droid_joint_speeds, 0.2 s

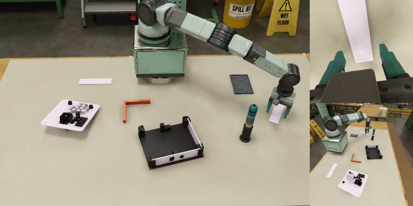R joints -44 85 43 45 -50 63 -73, 338 532 37, 0 0 -100, 50 87 0, 68. Camera 1419 -57 1168, -71 2 -70, 2 100 0

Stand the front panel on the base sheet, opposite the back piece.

[-0.01, 0.04, -0.01, -0.03, 0.00, -0.02, 0.01, 0.33]
